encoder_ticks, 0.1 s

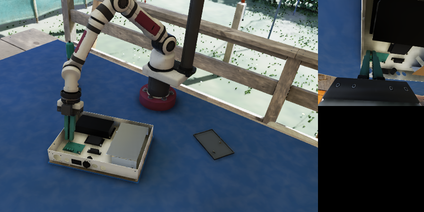R joints 18 43 103 22 27 -74, 451 -94 37, 26 12 -96, -41 91 0, 6. Camera 969 546 768, -71 -39 -58, -54 84 9
2249,2542,3222,2298,2356,1210,6

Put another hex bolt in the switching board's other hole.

2248,2545,3223,2301,2352,1210,0
